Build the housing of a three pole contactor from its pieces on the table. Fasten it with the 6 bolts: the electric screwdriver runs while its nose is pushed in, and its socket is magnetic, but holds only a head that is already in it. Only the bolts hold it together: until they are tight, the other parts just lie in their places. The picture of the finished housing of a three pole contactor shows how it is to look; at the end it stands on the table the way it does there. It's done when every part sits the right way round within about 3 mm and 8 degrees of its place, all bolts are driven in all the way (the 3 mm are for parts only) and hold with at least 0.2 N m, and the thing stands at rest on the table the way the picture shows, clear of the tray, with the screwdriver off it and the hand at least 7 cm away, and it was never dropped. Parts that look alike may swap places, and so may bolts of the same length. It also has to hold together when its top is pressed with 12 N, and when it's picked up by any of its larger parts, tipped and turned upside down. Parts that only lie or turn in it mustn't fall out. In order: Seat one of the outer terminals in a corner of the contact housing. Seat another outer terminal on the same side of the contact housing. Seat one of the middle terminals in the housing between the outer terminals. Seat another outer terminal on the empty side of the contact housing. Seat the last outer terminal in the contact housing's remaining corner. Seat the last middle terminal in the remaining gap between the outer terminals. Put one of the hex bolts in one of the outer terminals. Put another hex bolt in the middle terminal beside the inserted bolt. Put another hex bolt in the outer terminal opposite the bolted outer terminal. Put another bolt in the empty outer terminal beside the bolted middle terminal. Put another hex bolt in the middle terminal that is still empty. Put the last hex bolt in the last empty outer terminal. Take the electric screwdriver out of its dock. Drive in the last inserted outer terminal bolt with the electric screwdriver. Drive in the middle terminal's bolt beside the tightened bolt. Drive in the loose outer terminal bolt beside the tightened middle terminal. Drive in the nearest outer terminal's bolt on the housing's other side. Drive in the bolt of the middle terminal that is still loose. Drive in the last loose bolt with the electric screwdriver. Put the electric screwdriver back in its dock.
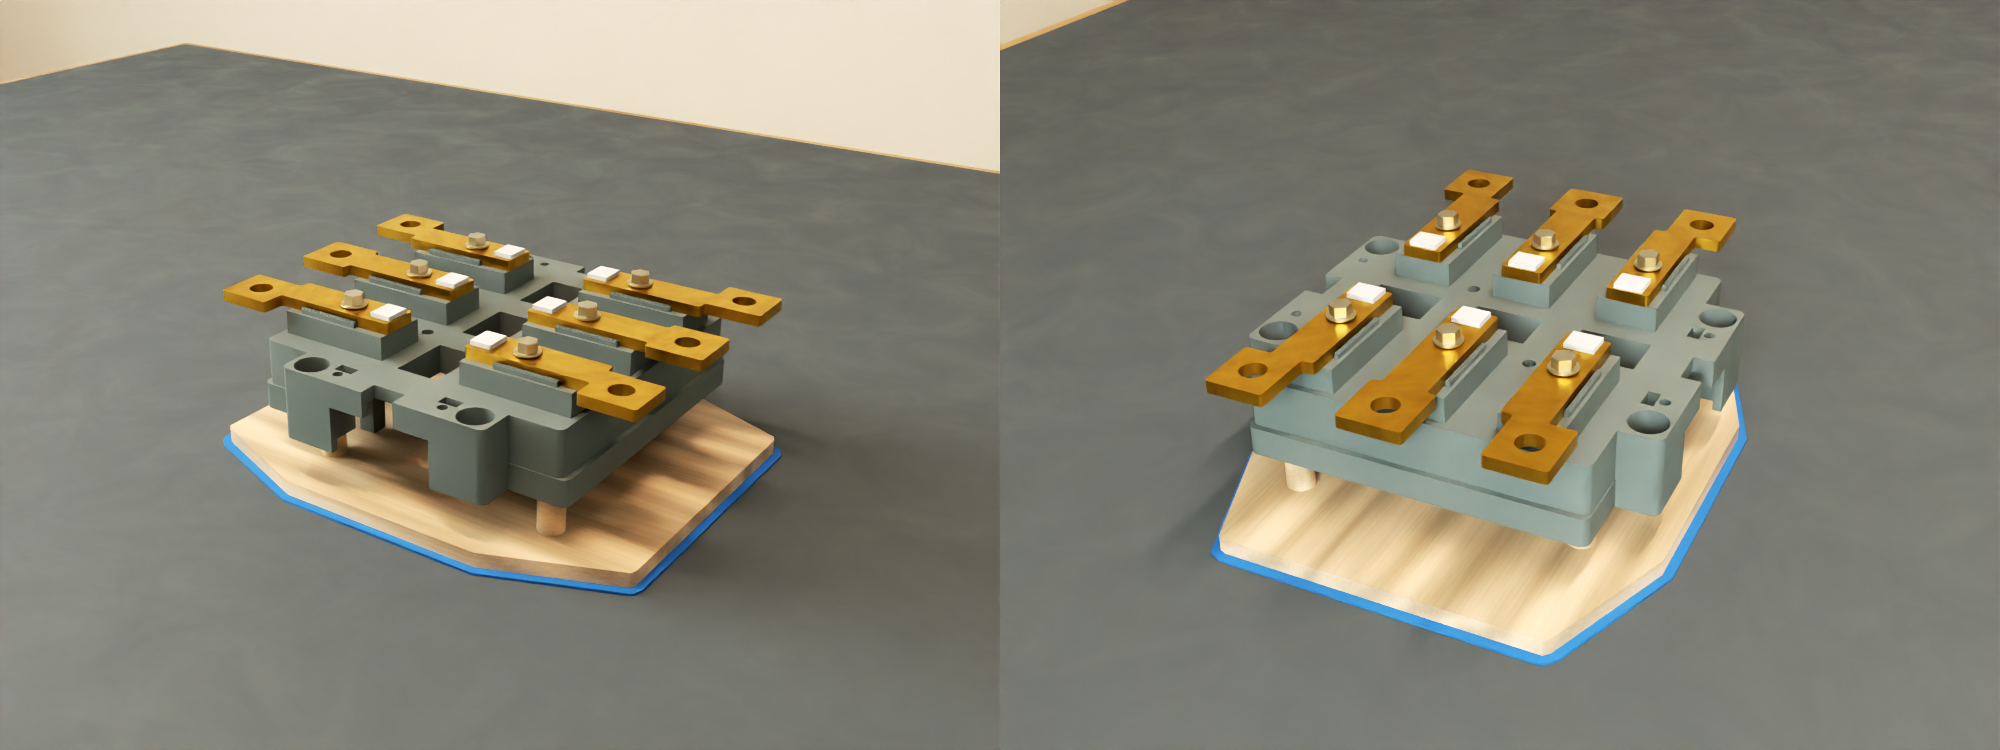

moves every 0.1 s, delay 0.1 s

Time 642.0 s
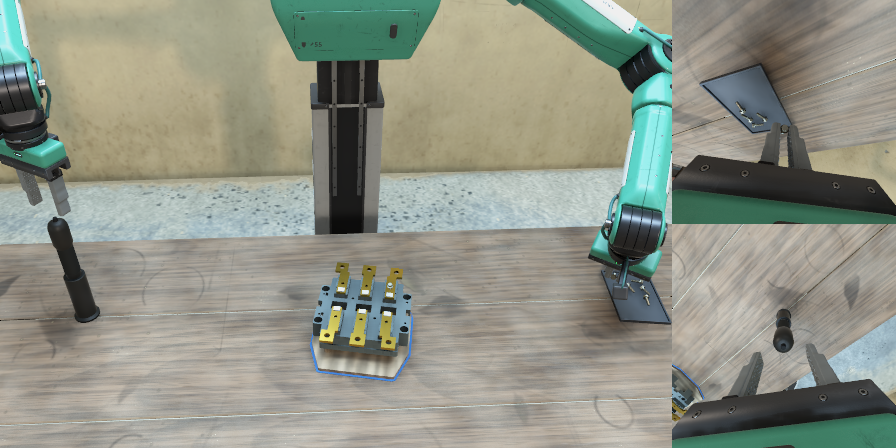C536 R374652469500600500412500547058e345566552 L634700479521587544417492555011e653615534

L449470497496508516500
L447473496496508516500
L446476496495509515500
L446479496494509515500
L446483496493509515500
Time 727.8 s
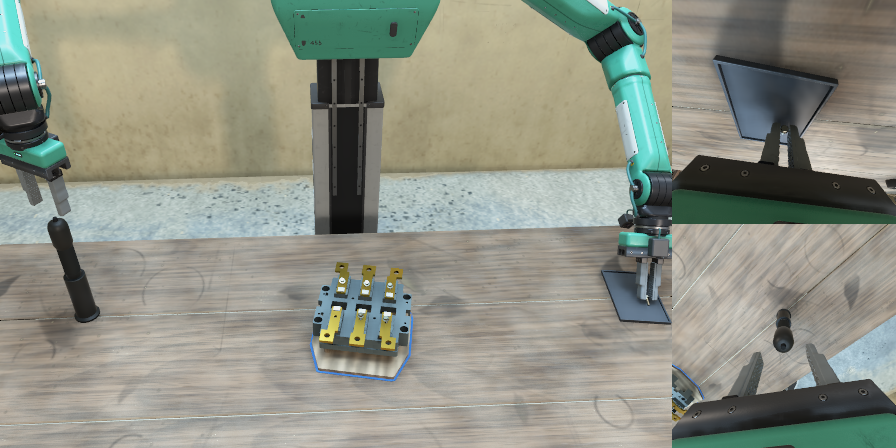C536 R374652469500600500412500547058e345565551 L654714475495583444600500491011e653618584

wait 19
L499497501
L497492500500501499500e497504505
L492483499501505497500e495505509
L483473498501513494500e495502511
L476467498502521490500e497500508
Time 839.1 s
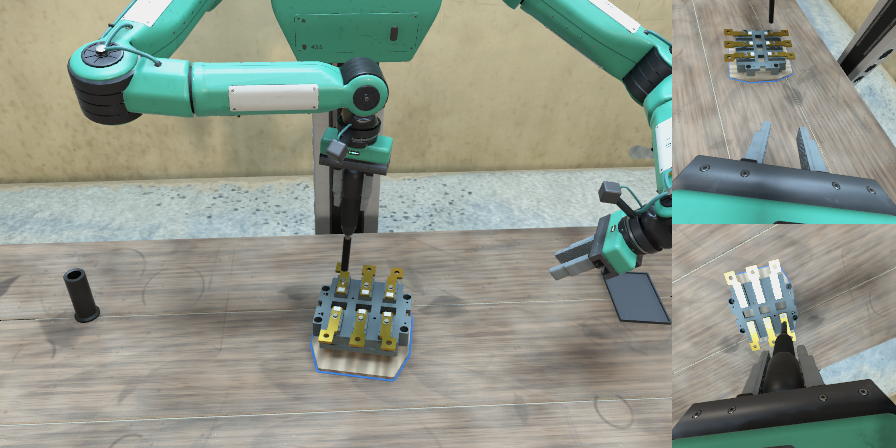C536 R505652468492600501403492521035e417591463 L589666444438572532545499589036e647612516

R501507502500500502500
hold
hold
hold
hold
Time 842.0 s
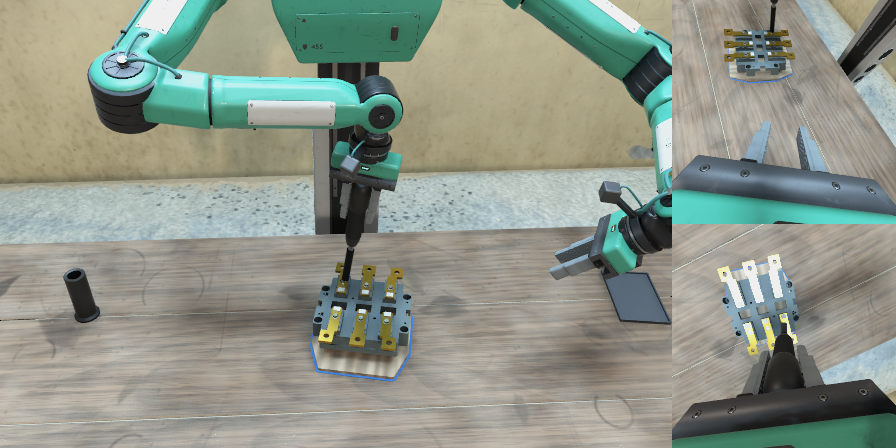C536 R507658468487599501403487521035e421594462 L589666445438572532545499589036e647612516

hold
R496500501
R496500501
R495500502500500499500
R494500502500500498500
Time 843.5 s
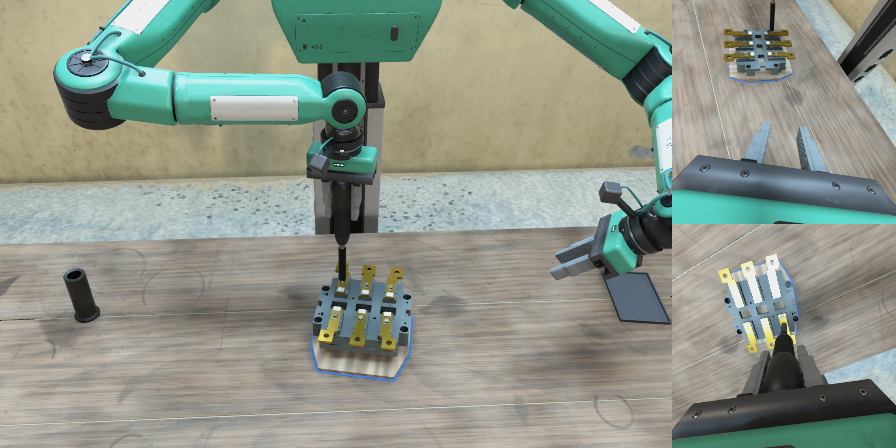C536 R501657469500600499402501522035e408595467 L589666444438572532545499589036e647612516

hold
hold
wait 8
R500501501
R502502500
hold
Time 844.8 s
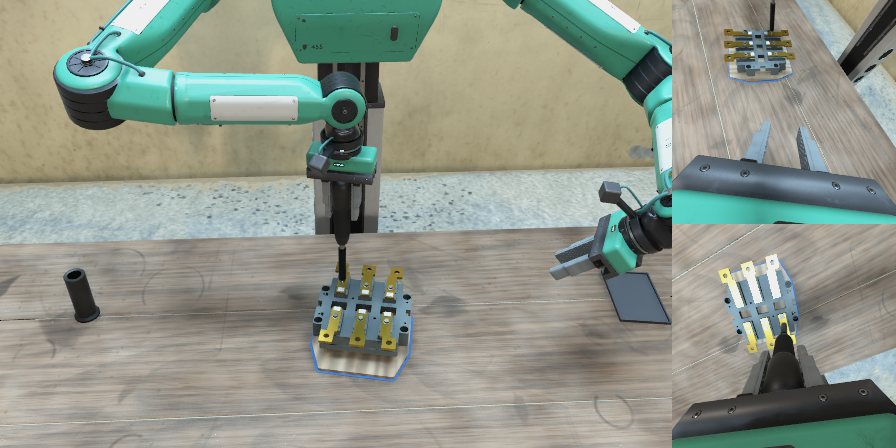C536 R501657469501600499402501522035e408595467 L589665444438572532545499589036e647612516

R501502500
hold
hold
R499502501
hold
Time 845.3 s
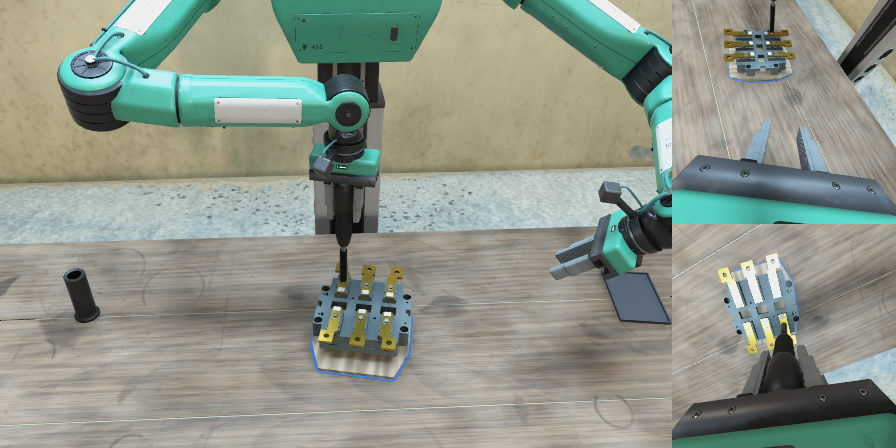C536 R501658469499600499402499522035e409595467 L589666444438572532545499589036e647612516

R499501501
R499502501
hold
R500502502
R499502502
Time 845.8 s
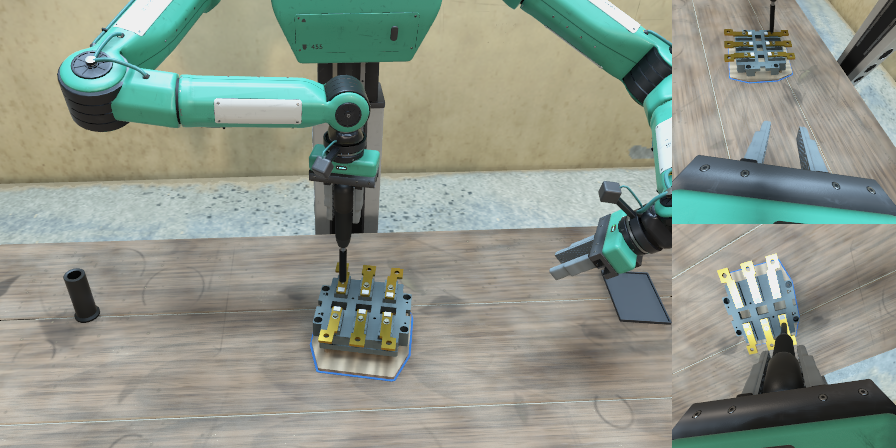C536 R501659469499600499402499522035e409595467 L589665445438572532545499589036e647612516

hold
R498502501
R499502500
R499502499
R500502499
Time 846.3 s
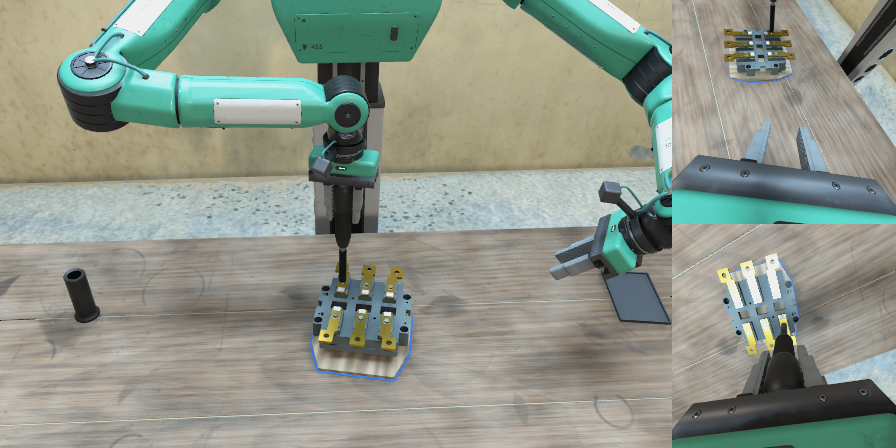C536 R501659469499600499402500522035e409596467 L589665445438572532545499589036e647612516

R500502500
R501502501
R500502502
R500502502
hold
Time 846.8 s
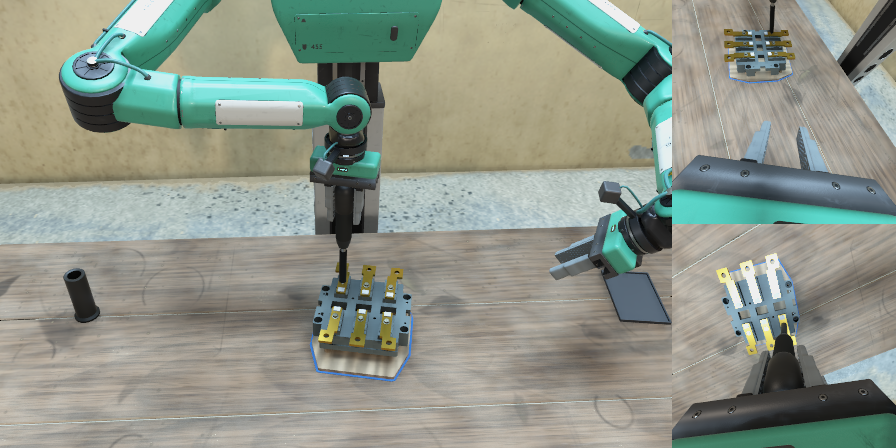C536 R502659469499600499402499522035e410596467 L589665445438572532545499589036e647612516

R499502501
R499503501
hold
hold
hold
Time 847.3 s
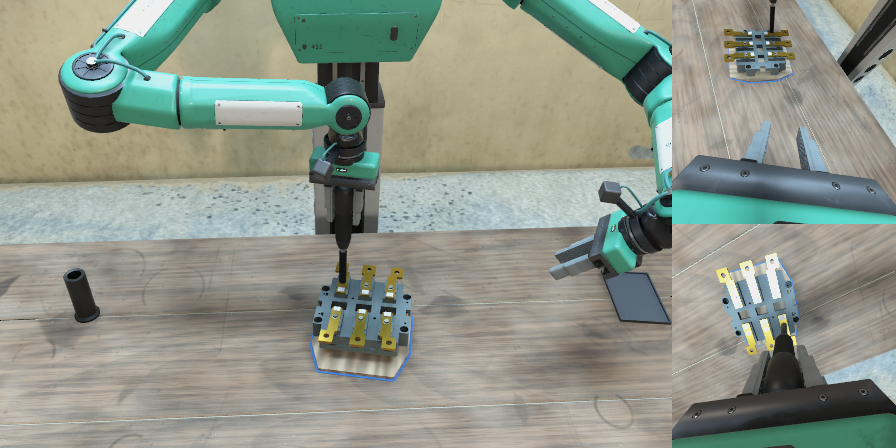C536 R501660469499600499402499522035e409596467 L589665445438572532545499589036e647612516

hold
hold
R499502501
R499503501
hold
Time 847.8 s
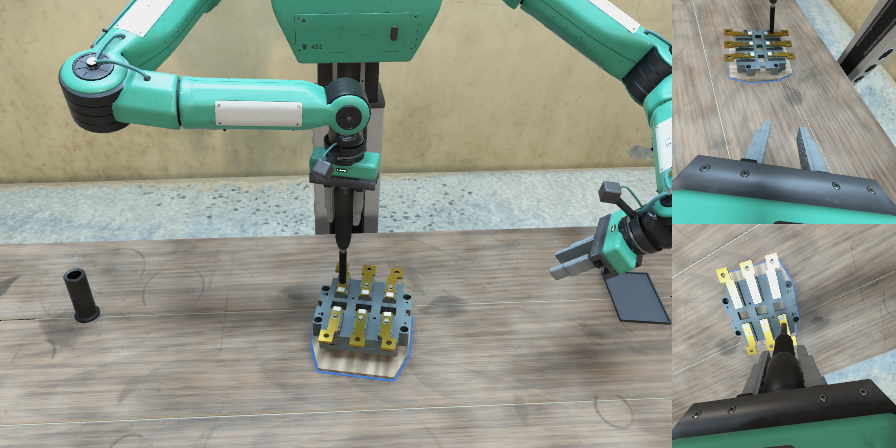C536 R501660469499600499402499522035e409596467 L589665445438572532545499589036e647612516

hold
hold
hold
R500503501
hold
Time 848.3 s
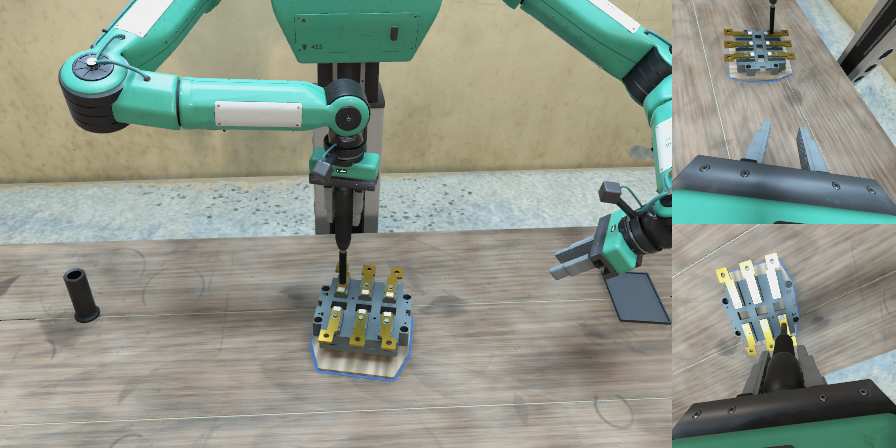C536 R501660469499600499402499522035e409596467 L589665445438572532545499589036e647612516

hold
hold
R499502501
hold
hold
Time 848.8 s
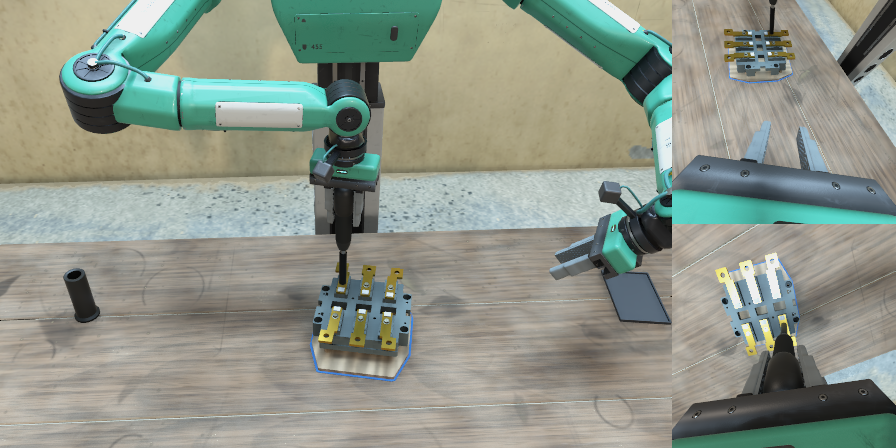C536 R501660469499600499402499522035e410596467 L589665445438572532545499589036e647612516

R500503501
hold
hold
hold
R499502501
Re499507503
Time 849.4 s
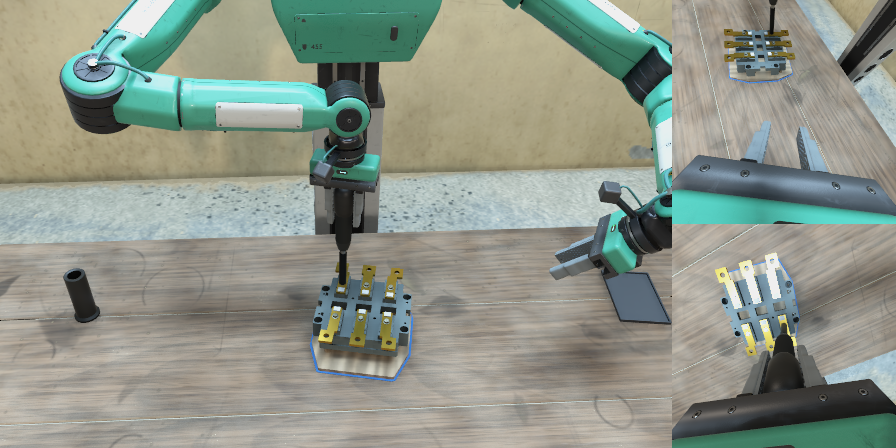C536 R501661469499600499402499522035e410596467 L589665445438572532545499589036e647612516

hold
hold
hold
hold
hold
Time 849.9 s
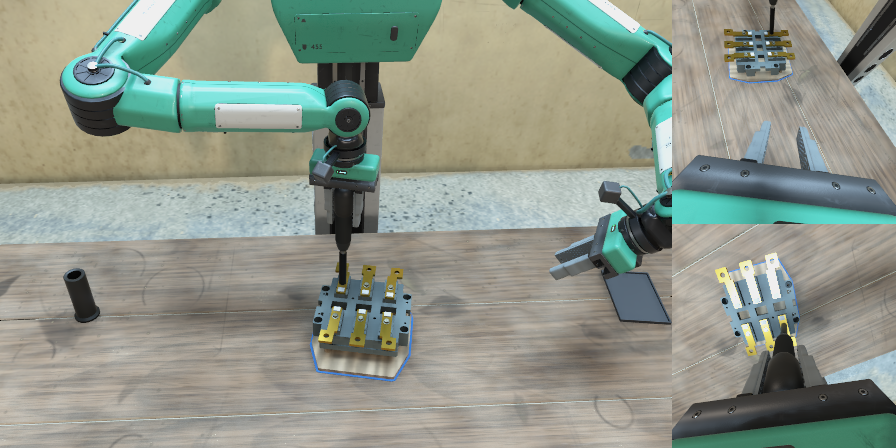C536 R501661469499600499402499522035e409598467 L589665445438572532545499589036e647612516

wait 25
R500501501
R499498501
R498493501
R494486501
R487478500500501500500
R472475500500503501500
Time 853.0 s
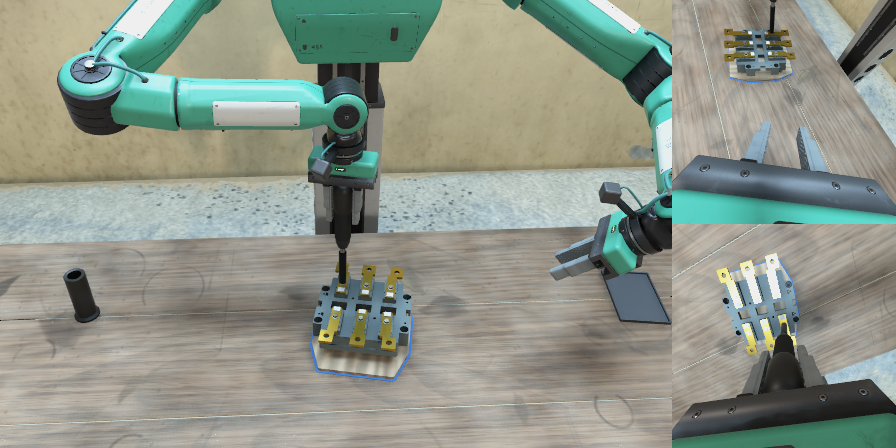C536 R501658469500600499402500522035e408597468 L589666444438572533545499589036e647613516

R459477501500505500500
R449483500500506500500
R445489500500506500500
R445491499500506500500
R446491499500507500500
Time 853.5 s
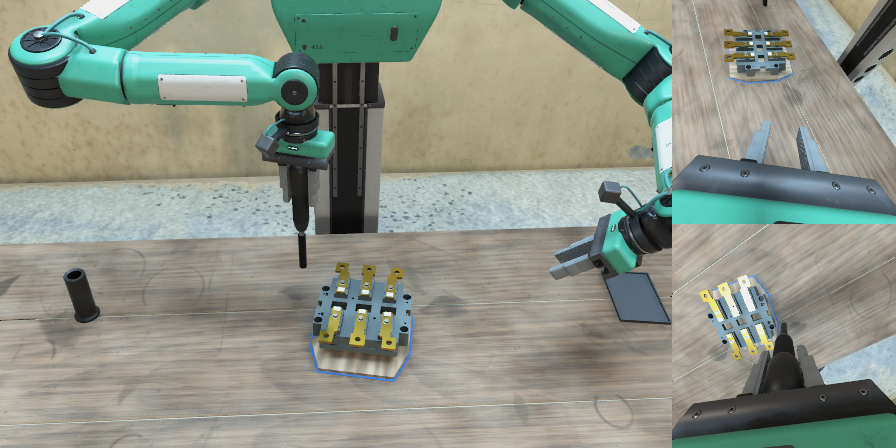C536 R480649469500600499405500530035e387589477 L589665444438572532545499589036e647612516

R445493501500507501500
R444496502500507501500
R443496501500507500500
R444494499500507500500e464483547
R445495500500507500500
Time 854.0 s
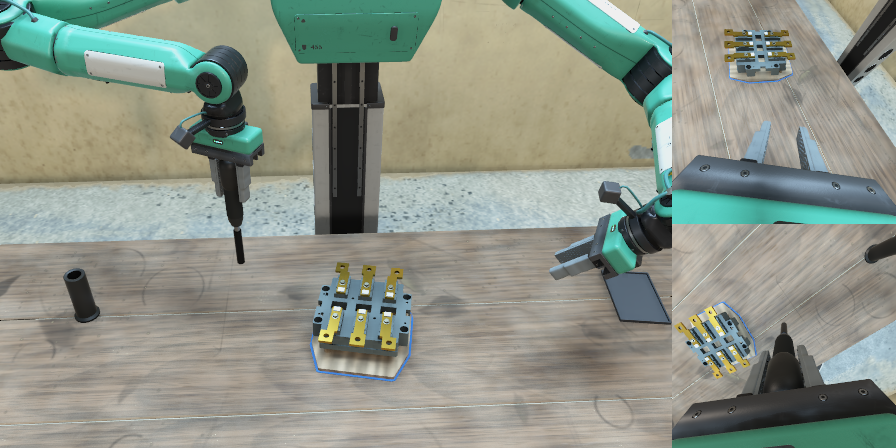C536 R451646469500600499409500542035e363583500 L589665444438572532545499589036e647612516

R446496501500507501500
R444496500500507501500
R443495499500506500500
R443496499500506500500
R444498499499507501500
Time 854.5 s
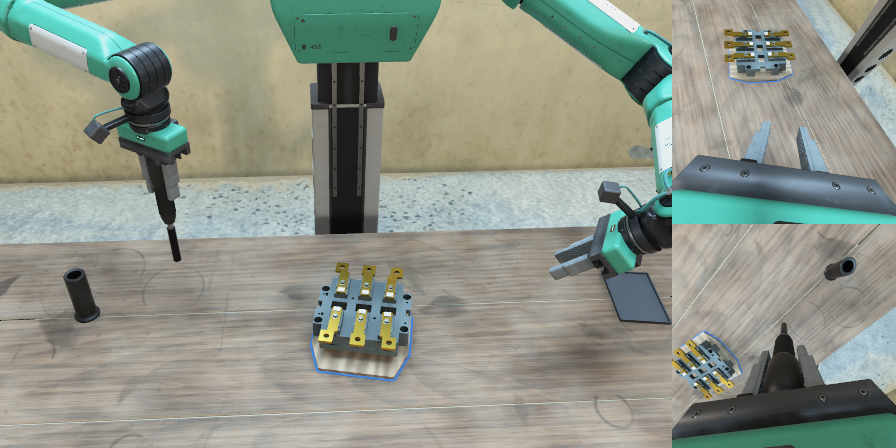C536 R422644469500600500415500552035e350575526 L589665444438572532545499589036e647612516

R444500499500507501500
R442501498500507500500
R443501499500506500500
R447501500500506501500
R456502500500505501500
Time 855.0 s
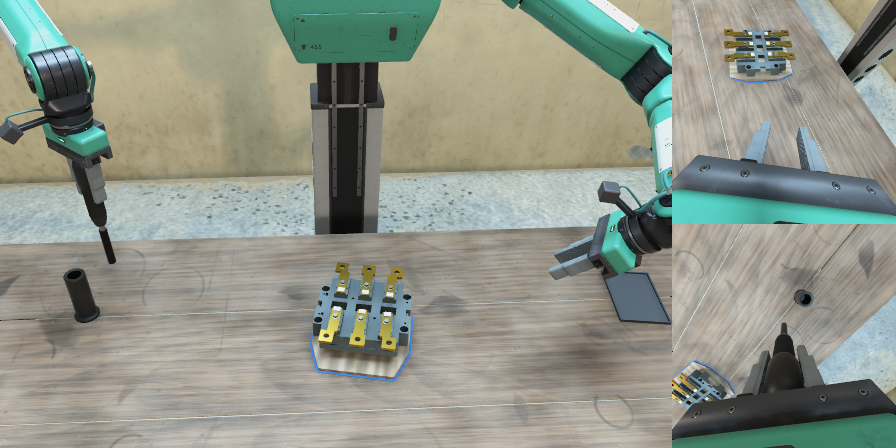C536 R392645468500600500422500562035e345569546 L589665444438572532545499589036e647612516

R466502500499505500500
R477502501
R485502502500502501500
R493501502
hold
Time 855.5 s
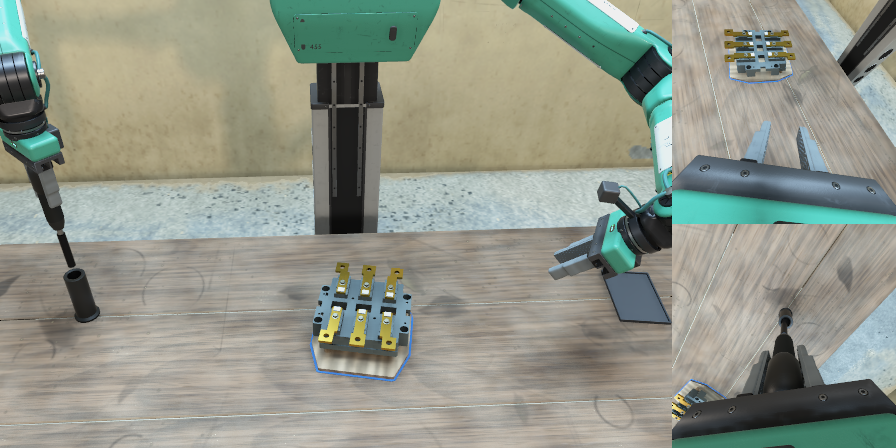C536 R375647468500600500426500567035e345567553 L589665444438572532545499589036e647612516

hold
hold
R501498501
hold
hold
hold
R501498501
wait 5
R501502501
R502507502
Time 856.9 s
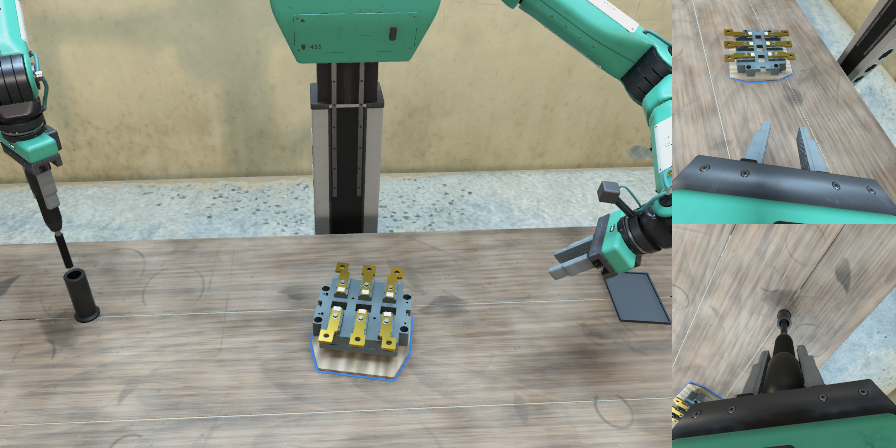C536 R374648468499600500426500568035e345567553 L589665444438572532545499589036e647612516

R501515502
R500522502
R500529501
R501532500
R501535501
